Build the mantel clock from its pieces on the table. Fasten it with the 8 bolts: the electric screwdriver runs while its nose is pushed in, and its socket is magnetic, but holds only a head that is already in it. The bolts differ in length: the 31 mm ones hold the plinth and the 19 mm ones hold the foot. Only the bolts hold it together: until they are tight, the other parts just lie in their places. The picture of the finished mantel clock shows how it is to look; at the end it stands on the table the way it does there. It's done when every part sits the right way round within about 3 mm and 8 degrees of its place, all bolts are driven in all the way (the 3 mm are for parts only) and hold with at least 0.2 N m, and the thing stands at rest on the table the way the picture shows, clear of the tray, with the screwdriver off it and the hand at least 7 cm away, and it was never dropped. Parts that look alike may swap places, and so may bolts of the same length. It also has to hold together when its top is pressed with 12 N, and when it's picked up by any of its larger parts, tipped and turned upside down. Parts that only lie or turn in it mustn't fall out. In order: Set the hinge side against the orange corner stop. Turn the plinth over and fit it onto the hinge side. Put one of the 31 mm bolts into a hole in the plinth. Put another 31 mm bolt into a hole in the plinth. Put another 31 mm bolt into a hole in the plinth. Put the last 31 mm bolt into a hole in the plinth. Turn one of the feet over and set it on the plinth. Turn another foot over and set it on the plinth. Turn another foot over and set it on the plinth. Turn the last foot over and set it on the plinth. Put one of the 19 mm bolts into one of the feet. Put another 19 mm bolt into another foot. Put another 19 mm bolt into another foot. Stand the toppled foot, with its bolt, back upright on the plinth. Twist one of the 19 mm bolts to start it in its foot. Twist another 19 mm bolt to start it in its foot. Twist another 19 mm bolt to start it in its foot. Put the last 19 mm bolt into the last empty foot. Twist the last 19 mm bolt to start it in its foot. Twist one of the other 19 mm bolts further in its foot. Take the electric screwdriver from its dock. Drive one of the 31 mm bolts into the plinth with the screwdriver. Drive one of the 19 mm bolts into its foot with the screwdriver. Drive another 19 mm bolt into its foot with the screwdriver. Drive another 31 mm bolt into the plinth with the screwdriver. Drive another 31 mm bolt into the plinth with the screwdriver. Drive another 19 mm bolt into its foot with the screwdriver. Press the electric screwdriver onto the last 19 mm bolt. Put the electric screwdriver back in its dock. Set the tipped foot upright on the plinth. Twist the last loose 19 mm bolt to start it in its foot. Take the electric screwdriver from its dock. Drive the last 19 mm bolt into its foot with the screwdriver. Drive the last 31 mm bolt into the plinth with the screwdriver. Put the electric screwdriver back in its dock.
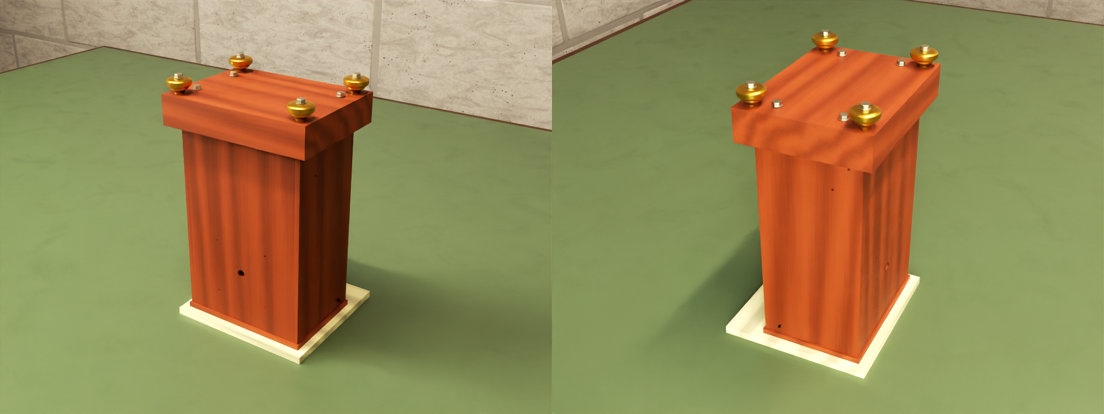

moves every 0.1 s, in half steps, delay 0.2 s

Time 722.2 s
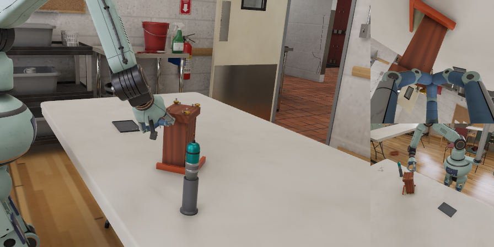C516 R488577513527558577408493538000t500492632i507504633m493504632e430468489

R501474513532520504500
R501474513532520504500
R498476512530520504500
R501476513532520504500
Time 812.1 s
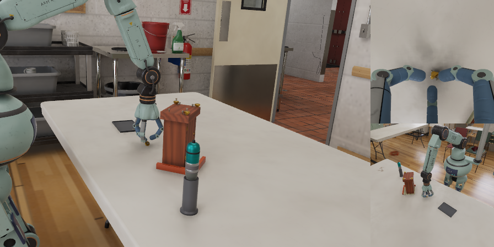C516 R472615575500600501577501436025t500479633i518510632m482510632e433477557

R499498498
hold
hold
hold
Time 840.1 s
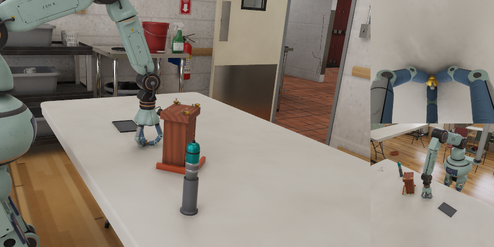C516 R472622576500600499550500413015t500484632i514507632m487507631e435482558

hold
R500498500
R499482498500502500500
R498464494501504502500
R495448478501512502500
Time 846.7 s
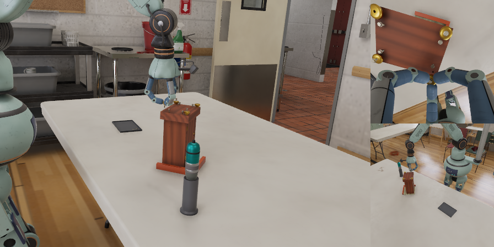C516 R490567525505600508445509417009t500486632i511505631m489505631e420449522

hold
hold
hold
hold
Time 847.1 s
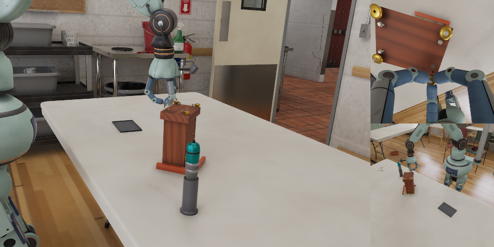C516 R490567525505600508445509417009t500486632i511505631m489505631e420449522

hold
hold
hold
hold
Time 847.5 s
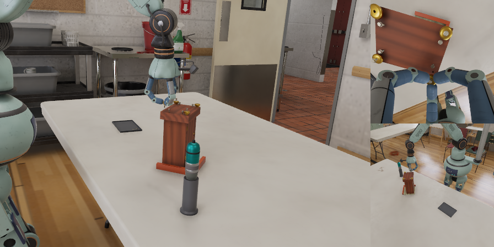C516 R490567525505600508445509417009t500486632i511505631m489505631e420449522

hold
hold
R501500502i497500498m503499498
R506500513502500499500
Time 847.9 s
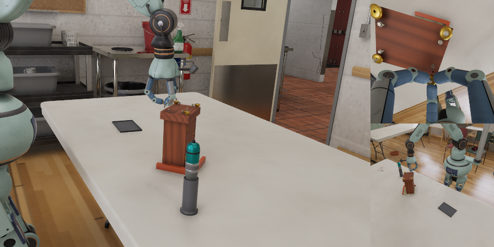C516 R490567525505600508445509417009t500486632i511505631m489505631e420449522

R513500525505500496500
R517500530507500495500
R522502530507500495500
R527504521507500497500
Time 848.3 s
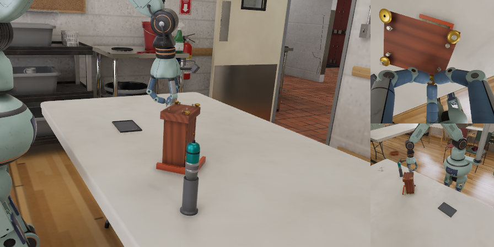C516 R493567530507599511445513418009t500487632i511505631m489506631e421450524

R532506514506500498500
R532508508505500496500
R525508509
R518506505
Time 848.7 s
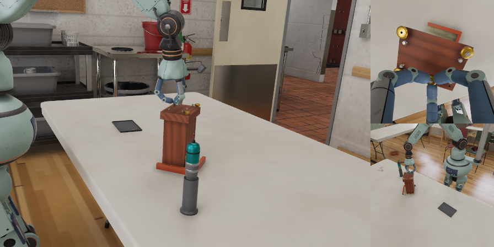C516 R500568534509598515445517418009t500487632i511506631m489506631e425453524

R508508503502500499500
R503510501
R502510499
R500508500
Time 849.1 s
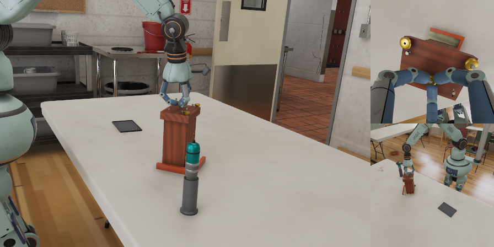C516 R502570535510598516445519418009t500487632i511506631m489506631e427455524

R500508500
hold
hold
hold
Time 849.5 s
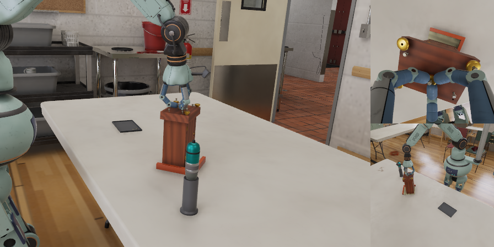C516 R502572535510598516445519418009t500487632i511506631m489506631e427456524

hold
hold
hold
hold
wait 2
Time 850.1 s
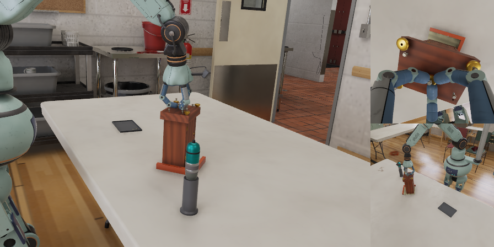C516 R502572535510598516445519418009t500487632i511506631m489506631e427456524

hold
hold
hold
hold
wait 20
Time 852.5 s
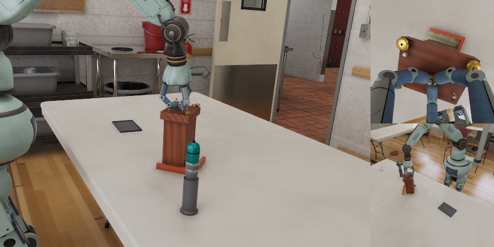C516 R502572535510598516445519418009t500487632i511506631m489506631e427456524

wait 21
R500502500
hold
hold
hold
hold
hold
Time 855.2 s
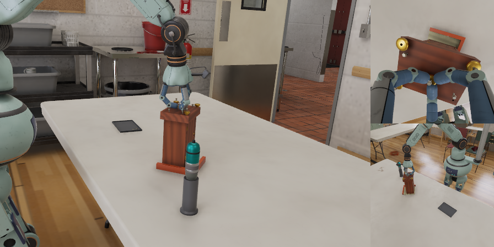C516 R502572535510598516445519418009t500487632i511506631m489506631e428456524

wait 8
Rt500501499i498499499m502499499
Rt500501500i499500500m501500500
Rt500498500i502501500m498501500
Rt500497500
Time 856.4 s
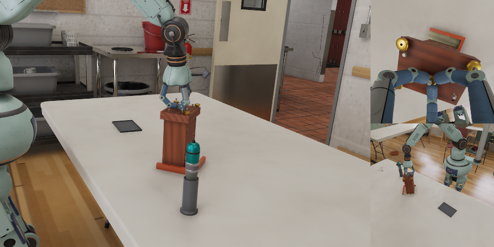C516 R502572535510598516445519418009t500487632i511505631m489506631e428456524

Ri502501500m498501500
hold
Ri501501501m498501501
Ri502501501m498501501
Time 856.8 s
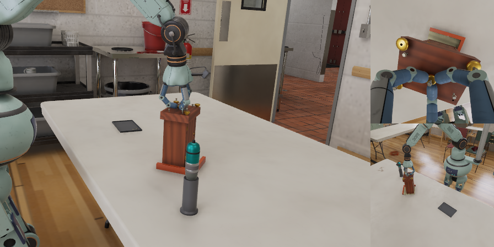C516 R502572535510598516445519418014t500484632i513507631m488507631e428456524

Rt500497501i503503502m497502501
Ri503502501
R500498500t500496500i504503500m496503500
Ri503502500m497502500
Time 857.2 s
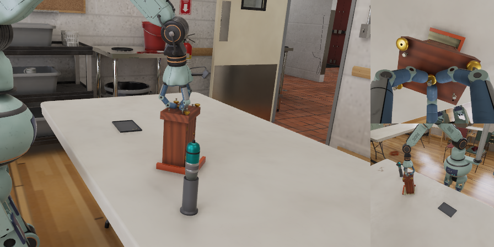C516 R502572535510598516445519418018t500482632i515508632m485508632e428456524

Rt500498500
hold
hold
hold
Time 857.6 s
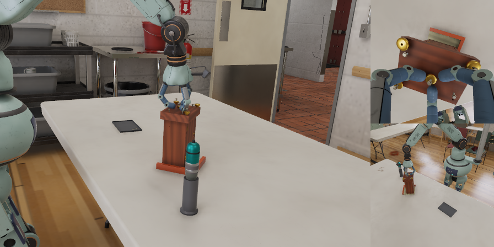C516 R502572535510598516445519418026t500479633i518510632m482510633e427456524

R500500500498500501500
R500496500494500502500
R501492502492500506500
R501486502487500510500
R501484502483500512500
R502480504483500512500
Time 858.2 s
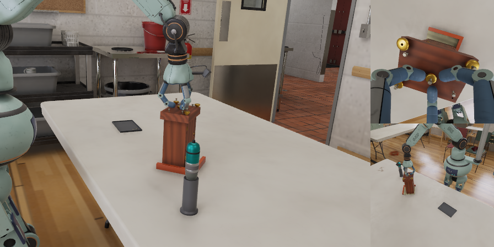C516 R502570535507599511445513418026t500479633i518510632m482510633e428457526

R501482502486500508500
R500490500
hold
hold
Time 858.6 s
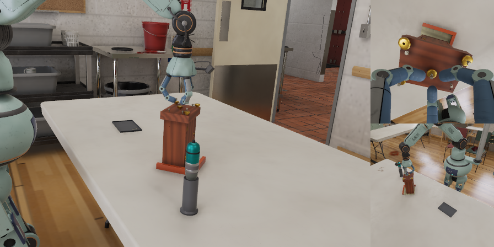C516 R502567535500600500444500417026t500479633i518510632m482510633e428458529

hold
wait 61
R500506500
R501516502
R501520502
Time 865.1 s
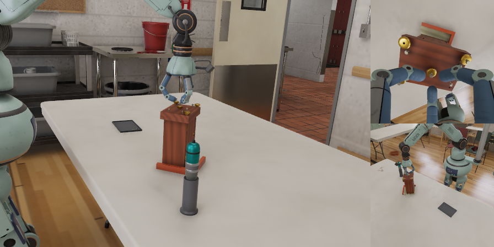C516 R502567535500600500444500417026t500479633i518510632m482510633e429458529

R501522502
R498520501
R498516501
R500508500
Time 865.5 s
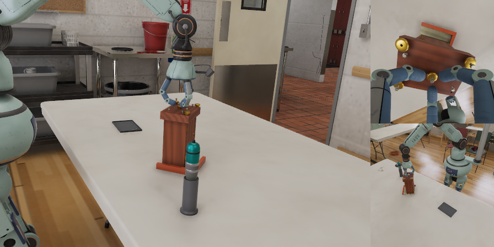C516 R502571535500600500444500417026t500479633i518510632m482510633e430460529

hold
hold
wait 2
R500502500
hold
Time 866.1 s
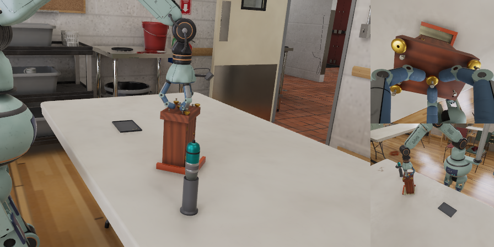C516 R502573535500600500444500417026t500479633i518510632m482510633e431460529

R500500500
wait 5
Rt500506500i496498500m504498500
hold
Ri496498500m504498500
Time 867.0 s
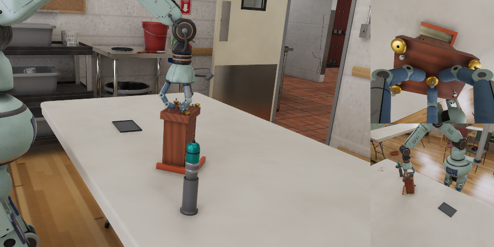C516 R502573535500600500444500417025t500480633i517510632m482510633e431460529

Rt500504500i496497500m504497500
Rt500499500i500499500m504497500
Rt500500499i499499499m501499499
Rt500502498i496498497m504498497
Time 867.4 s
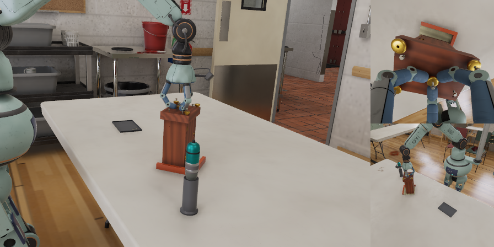C516 R502573535500600500444500417016t500484633i514508633m486508633e431460529

Rt500505497i493496496m505497496
hold
hold
hold
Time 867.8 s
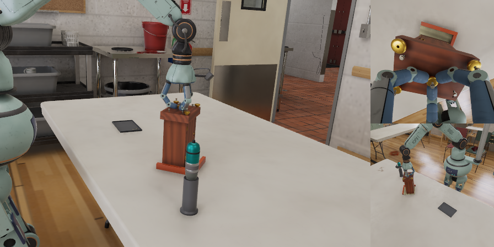C516 R502573535500600500444500417013t500485632i513507632m488506632e431460529

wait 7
R500498500
R500496500
R500496500
R500494500
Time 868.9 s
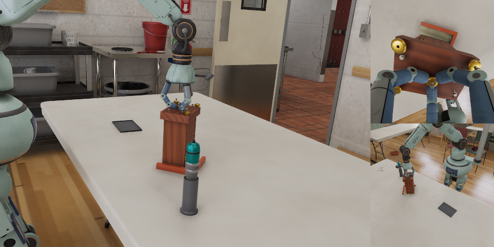C516 R502572535500600500444500417013t500485632i512507632m488506632e431460529

R500492500
R500492500
R500492500
R500490500
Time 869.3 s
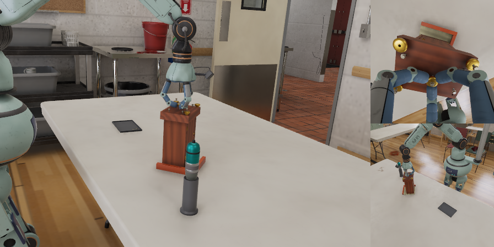C516 R502571535500600500444500417013t500485632i512507632m488506632e430460529

R500492500
R500496500
hold
hold
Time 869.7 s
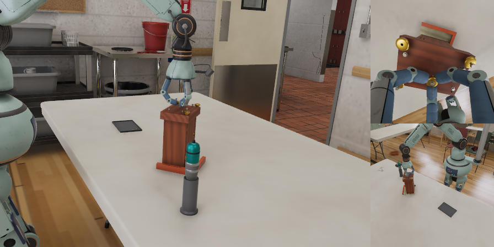C516 R502569535500600500444500417013t500485632i512507632m488506632e429459529

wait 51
R499500498
R489498494
R476498491502500499500
R469498489506498498500
R469498489
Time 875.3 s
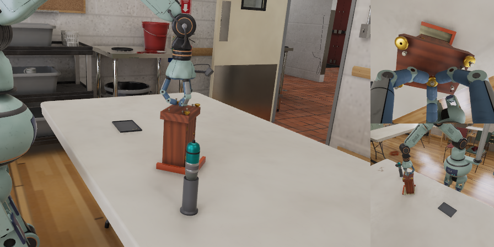C516 R500569534500600500444500417013t500485632i512507632m488506632e428457528

R470498487504500498500
R472498481506500498500
R479500476506500498500
R484502472504500498500
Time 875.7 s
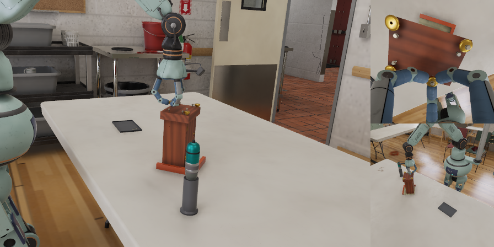C516 R494569532502600504445504417013t500485632i512507632m488506632e423452526

R488502477502500499500
R492500482502500499500
R495500489502500499500
hold
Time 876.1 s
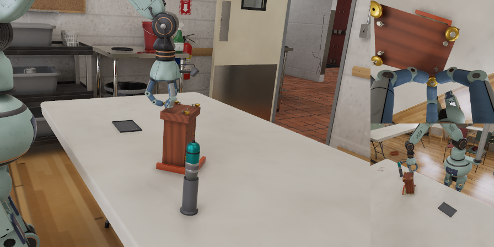C516 R490569526504600507445508417012t500485632i512507632m488506632e422450523

hold
hold
hold
hold
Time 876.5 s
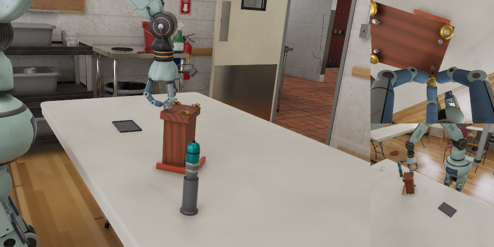C516 R490569525504600507445508417012t500485632i512507632m488506632e421450522

hold
hold
hold
hold
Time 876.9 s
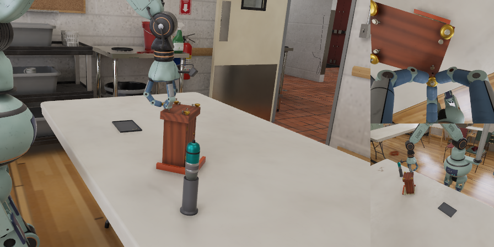C516 R490569525504600507445508417012t500485632i512507632m488506632e421450522

hold
hold
hold
hold
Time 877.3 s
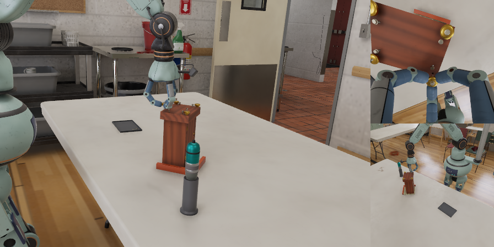C516 R490569525504600507445508417012t500485632i512507632m488506632e421450522

hold
hold
hold
hold
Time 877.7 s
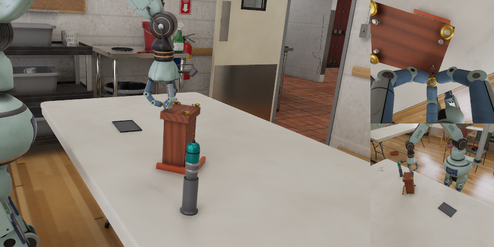C516 R490569525504600507445508417012t500485632i512507632m488506632e421450522

hold
hold
hold
hold
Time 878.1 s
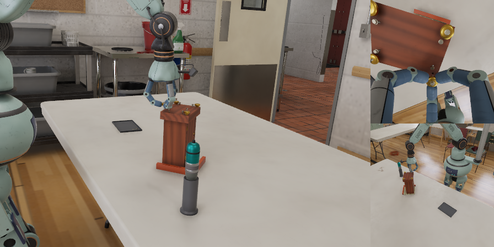C516 R490569525504600507445508417012t500485632i512507632m488506632e421450522

hold
hold
hold
hold
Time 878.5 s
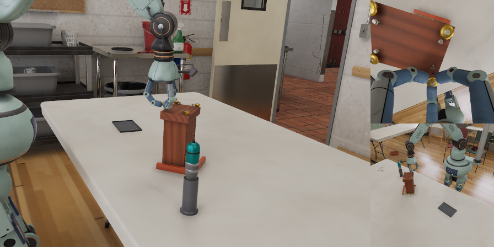C516 R490569525504600507445508417012t500485632i512507632m488506632e421450522

hold
hold
hold
hold
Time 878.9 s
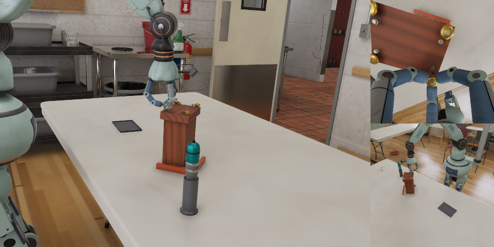C516 R490569525504600507445508417012t500485632i512507632m488506632e421450522

hold
hold
hold
hold
hold
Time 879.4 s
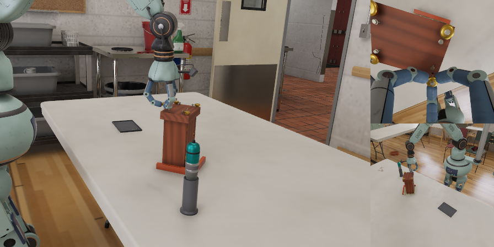C516 R490569525504600507445508417012t500485632i512507632m488506632e421450522

hold
hold
hold
hold
